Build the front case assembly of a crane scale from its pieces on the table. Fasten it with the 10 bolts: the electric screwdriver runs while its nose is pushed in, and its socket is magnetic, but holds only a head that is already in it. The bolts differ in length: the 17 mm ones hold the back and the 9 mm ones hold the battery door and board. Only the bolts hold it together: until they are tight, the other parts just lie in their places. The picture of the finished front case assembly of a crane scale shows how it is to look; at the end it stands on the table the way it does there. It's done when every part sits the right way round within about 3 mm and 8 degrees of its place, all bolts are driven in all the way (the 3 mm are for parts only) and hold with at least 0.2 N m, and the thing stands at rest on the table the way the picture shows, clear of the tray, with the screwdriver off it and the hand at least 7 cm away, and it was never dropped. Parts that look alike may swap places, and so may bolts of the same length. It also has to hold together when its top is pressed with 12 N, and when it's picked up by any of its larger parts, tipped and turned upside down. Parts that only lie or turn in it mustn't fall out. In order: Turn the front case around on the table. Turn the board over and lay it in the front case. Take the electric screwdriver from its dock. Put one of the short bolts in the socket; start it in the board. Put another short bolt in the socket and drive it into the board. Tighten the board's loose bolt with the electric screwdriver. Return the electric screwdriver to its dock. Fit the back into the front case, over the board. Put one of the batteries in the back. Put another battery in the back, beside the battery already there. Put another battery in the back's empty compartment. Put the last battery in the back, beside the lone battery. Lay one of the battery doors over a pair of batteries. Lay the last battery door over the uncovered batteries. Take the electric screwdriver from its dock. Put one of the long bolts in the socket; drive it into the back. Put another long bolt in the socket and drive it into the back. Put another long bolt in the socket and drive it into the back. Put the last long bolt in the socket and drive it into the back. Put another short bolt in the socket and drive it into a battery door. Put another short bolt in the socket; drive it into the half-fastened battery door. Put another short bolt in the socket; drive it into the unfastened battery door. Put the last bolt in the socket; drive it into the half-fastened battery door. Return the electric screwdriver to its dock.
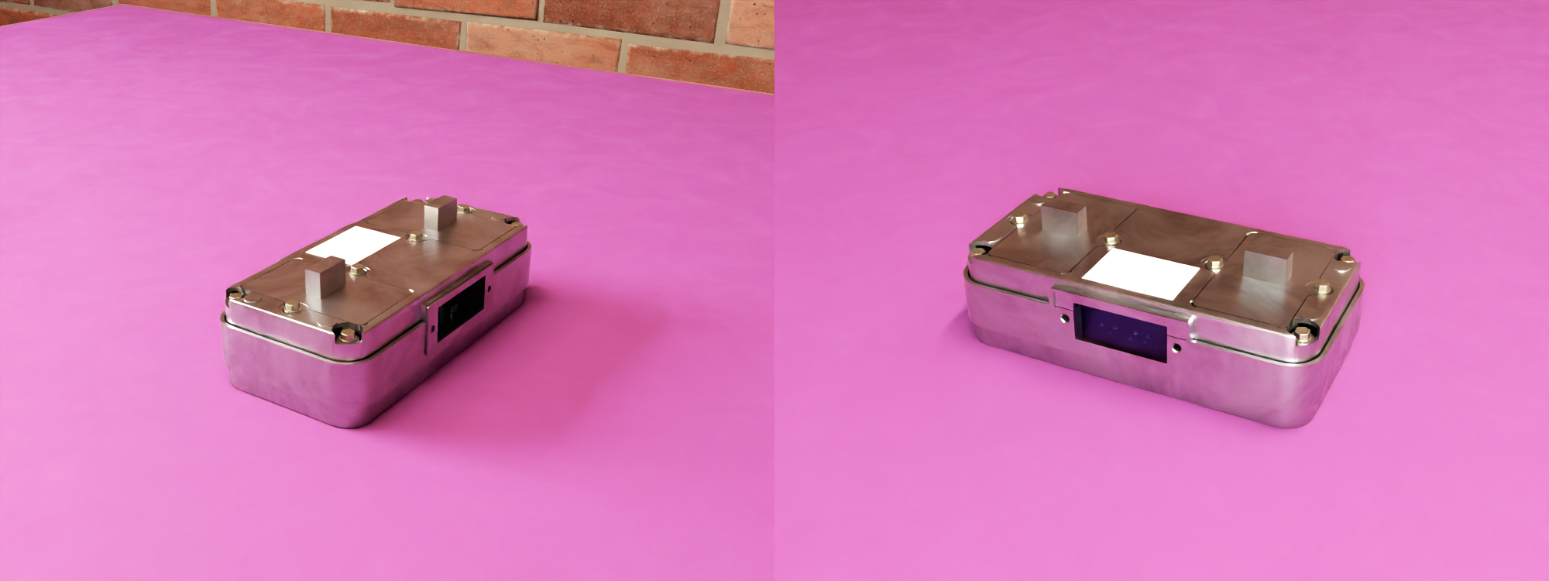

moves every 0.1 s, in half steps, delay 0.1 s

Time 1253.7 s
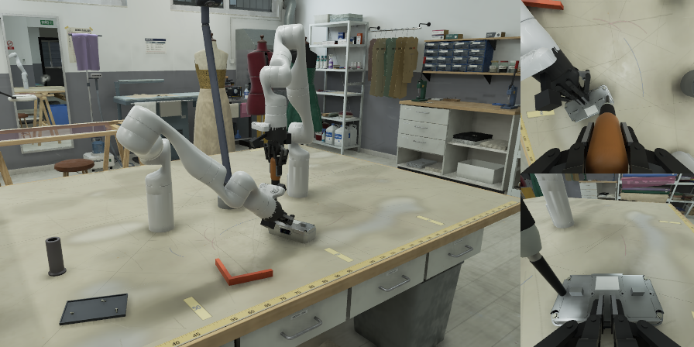C516 R520638581548557566581501441008e421546506 L510597597500600499453501588036e525482666

hold
hold
hold
hold
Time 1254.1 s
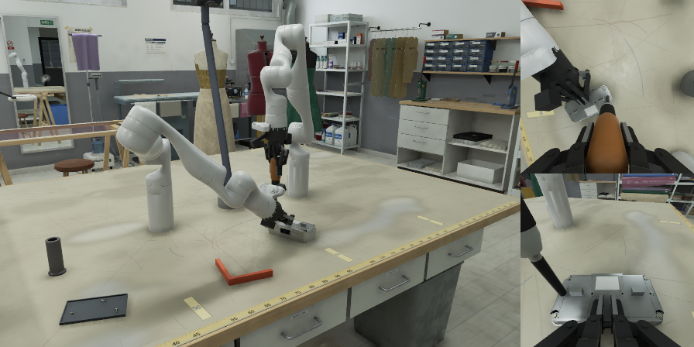C516 R520638581548557566581501441008e421546506 L510597597500600499453501588036e525482666

hold
hold
L499512502
hold
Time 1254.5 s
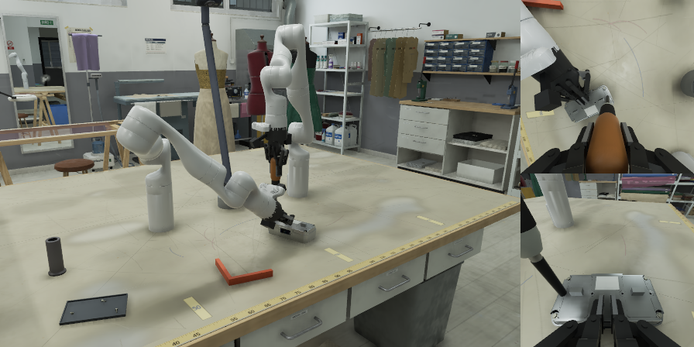C516 R520638581548557566581501441008e421546506 L510597597500600499453501588036e525482666

hold
hold
hold
hold
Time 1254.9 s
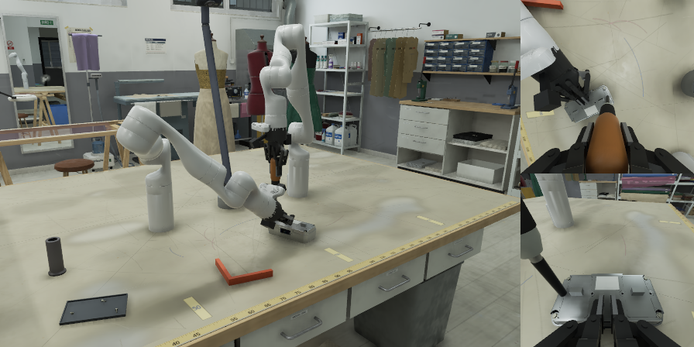C516 R520638581548557566581501441008e421546506 L510597597500600499453501588036e525482666

hold
L500512500
L502514501
hold
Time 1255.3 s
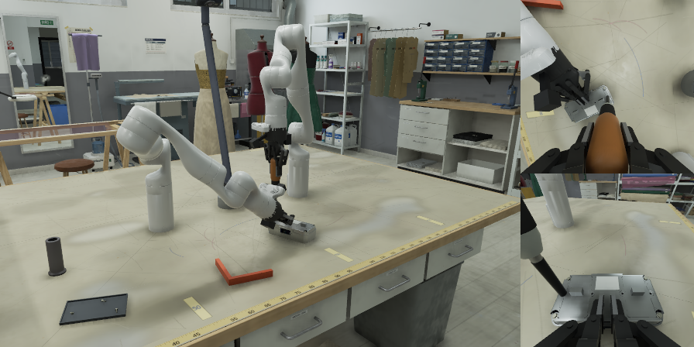C516 R520638581548557566581501441008e421546506 L510597597500600499453501588036e525482666

L501514503
hold
hold
hold
hold
